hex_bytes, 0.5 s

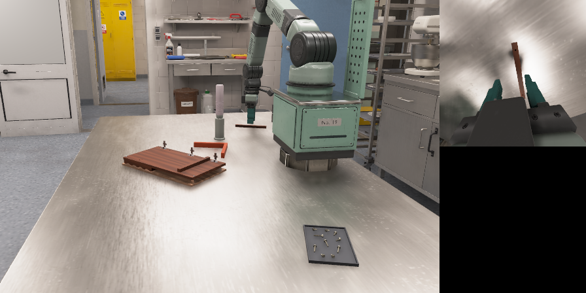R 148 401 1755, 0 100 1, 19 0 98, 50. Camera 443, 0 29 96, 100 0 0

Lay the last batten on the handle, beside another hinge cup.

75C8DF76B80080080076B
